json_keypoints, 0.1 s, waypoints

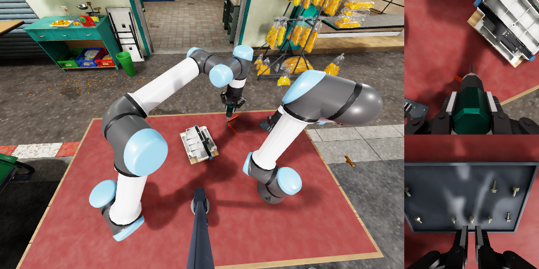R 487 -559 39, -17 22 -96, -78 -62 0, 9. L 441 -197 319, -3 0 -100, 50 87 -1, 33. Camera -89 -5 852, 56 -4 -83, -6 -100 0
{"right": {"points": [507.0, -585.0, 154.6, 497.9, -549.7, 39.4, 475.3, -567.5, 39.2]}, "left": {"points": [444.4, -197.4, 438.7, 453.8, -173.9, 318.5, 427.6, -220.0, 319.1]}}

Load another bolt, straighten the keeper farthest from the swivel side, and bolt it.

{"right": {"points": [505.8, -584.1, 151.0, 497.1, -549.4, 35.5, 473.9, -567.5, 35.5]}, "left": {"points": [443.9, -197.7, 440.7, 445.8, -188.2, 320.6, 435.6, -205.7, 320.8]}}
